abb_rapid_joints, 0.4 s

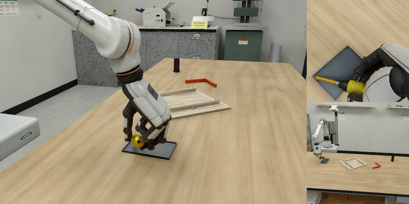R joints 0 23 97 -1 56 -33, 622 65 821, -40 6 -91, 90 23 -38, 25, tips 21 44 176, 34 90 178, 9 89 178, -15 61 79, -31 59 72. Torso joints 380. Base. Camera 858 -542 1167, -28 90 -34, 96 29 -1
MoveAbsJ [0.0,22.9,97.3,-0.5,55.7,-33.1], vmax, fine, tool0;
g_MoveTo 24.6;
Set_thumb [21.1,43.6,176.4];
Set_index [33.5,90.4,177.8];
Set_middle [9.0,88.5,178.0];
Set_ring [-14.5,61.4,79.4];
Set_little [-31.3,58.8,72.5];
Set_torso [380.0];
Set_base [0.0,0.0,0.0];

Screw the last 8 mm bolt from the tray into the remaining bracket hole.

MoveAbsJ [-0.2,23.0,97.9,-0.1,55.5,-32.7], vmax, fine, tool0;
g_MoveTo 9.9;
Set_thumb [24.0,68.5,168.4];
Set_index [31.8,77.9,174.2];
Set_middle [7.7,75.4,172.8];
Set_ring [-14.7,61.7,78.8];
Set_little [-30.7,58.9,72.7];
Set_base [0.0,-0.1,0.0];
